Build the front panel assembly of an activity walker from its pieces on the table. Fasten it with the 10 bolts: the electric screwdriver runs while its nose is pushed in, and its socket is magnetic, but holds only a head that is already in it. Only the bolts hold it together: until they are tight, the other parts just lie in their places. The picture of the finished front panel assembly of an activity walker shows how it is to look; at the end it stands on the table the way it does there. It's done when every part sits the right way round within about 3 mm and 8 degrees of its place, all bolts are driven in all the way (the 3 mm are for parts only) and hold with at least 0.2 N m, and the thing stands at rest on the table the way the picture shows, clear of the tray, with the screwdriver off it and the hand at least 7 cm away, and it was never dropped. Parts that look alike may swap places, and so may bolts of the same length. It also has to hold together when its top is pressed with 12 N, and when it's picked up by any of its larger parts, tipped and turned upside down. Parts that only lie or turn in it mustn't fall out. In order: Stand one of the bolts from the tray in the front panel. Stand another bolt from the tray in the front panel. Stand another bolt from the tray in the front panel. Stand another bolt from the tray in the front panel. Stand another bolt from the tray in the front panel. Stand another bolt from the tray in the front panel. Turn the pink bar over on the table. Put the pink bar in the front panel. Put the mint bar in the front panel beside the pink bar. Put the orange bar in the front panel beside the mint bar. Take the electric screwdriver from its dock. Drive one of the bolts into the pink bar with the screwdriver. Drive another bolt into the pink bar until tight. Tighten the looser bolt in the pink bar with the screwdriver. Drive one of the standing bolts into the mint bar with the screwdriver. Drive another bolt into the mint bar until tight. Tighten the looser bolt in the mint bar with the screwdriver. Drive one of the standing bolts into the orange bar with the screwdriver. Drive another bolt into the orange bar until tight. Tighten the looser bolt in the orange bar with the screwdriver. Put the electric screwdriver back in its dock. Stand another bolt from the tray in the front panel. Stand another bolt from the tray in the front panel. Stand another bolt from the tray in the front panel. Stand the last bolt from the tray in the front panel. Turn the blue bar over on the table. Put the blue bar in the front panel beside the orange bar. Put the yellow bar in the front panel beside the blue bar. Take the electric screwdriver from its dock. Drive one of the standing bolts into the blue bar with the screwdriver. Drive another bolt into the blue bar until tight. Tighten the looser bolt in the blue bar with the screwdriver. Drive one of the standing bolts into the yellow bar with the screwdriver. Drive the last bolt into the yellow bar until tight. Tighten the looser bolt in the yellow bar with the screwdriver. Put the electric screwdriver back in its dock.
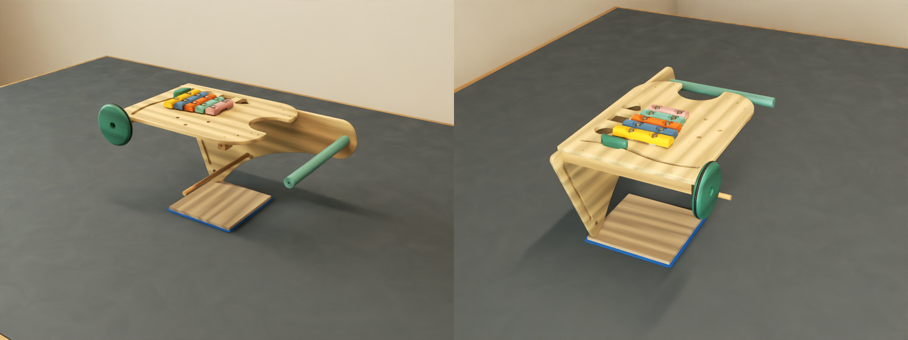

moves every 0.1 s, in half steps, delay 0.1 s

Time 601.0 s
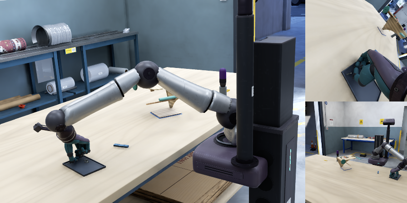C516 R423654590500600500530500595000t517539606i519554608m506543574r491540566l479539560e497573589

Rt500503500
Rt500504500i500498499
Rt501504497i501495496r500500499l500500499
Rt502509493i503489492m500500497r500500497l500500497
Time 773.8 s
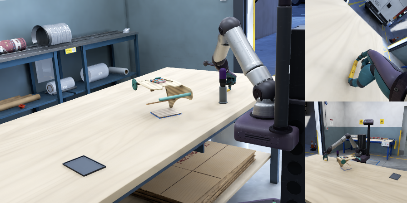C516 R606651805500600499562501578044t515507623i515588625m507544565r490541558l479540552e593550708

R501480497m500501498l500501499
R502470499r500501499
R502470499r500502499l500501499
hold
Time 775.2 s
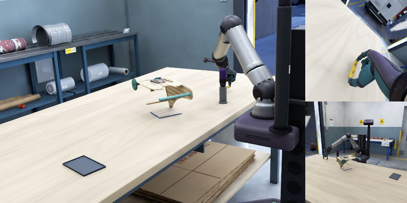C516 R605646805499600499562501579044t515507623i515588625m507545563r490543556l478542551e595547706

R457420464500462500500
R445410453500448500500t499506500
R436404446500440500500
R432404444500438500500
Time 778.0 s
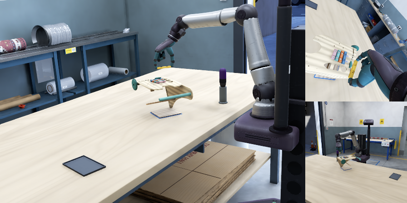C516 R512597738501600500402501482044t516508624i515588626m507545562r490543556l478542551e607536691

R454536463499470503500
R473530477499480503500
R487520487
hold
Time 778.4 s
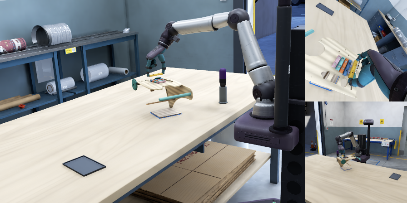C516 R503603730501600500408501461044t516508624i515588626m507545562r490543556l478542551e601540698

R499502498
hold
hold
hold
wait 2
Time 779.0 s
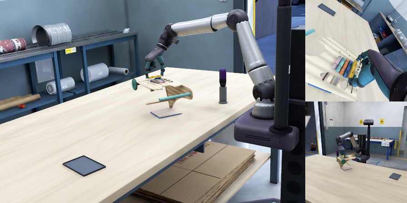C516 R502605730501600499408500460044t515507624i515588626m507545562r490543556l478542551e600541698

hold
hold
Rt500506500
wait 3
R503502501e501504509
R502506503
R503512505
R502510503
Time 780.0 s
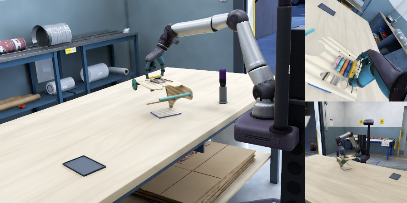C516 R502606730500600499408500460044t515507624i515588626m507545562r490543556l478542551e601541700

R504508502
R503506501
R504506499
R503506501
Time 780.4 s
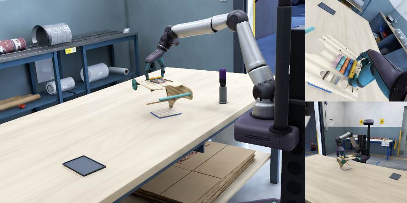C516 R502607730501600499408500460044t515507624i515588626m507545562r490543556l478542551e601542700

R503506501
R503506501
hold
R504504499
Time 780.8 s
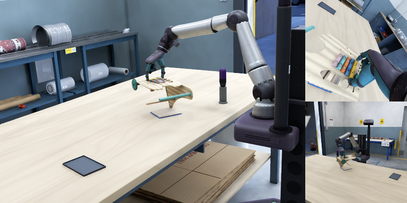C516 R502608731501600499408500460044t515507624i515588626m507545562r490543556l478542551e601542700

R502504499
R502504499
hold
hold
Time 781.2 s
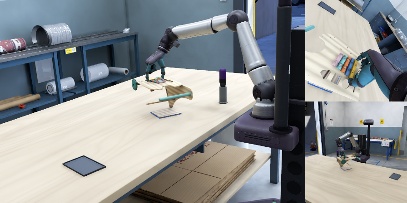C516 R502609731500600499408500460044t515507624i515588626m507545562r490543556l478542551e601542700

R502498499
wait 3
Rt499507500
hold
hold
Rt500507500
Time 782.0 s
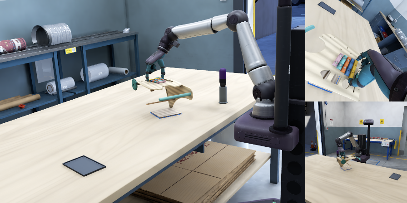C516 R502609731500600499408500460044t515507624i515588626m507545562r490543556l478542551e601542700

Rt501507500
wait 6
Rt500506500i500495500
Rt500502500i500498500
Rt501499500i500501500
Rt500497500i500503500
Rt501495501i500505500
Rt500492501i500507500m500499504r500498504l500498503
Rt500493501m500499506
Rm500501507r500498507l501498506
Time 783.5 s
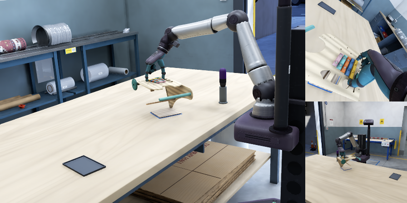C516 R502609731501600499408500460055t515500624i515596626m507544565r490542558l478541552e601542700

Rt500498500m500500506l500500504
R503498501t500499500m500500505l500500502
Rm500499504r500500502l500500502
R503496501r500500503l501499503
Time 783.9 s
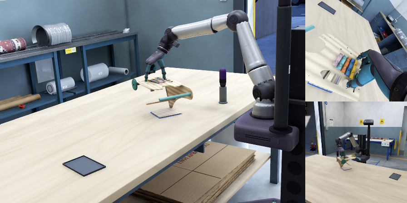C516 R502609731501600499408500460058t515497625i515597626m507544572r490541563l478540557e601542700

R502494499
R502486499
R501476497
R502466499
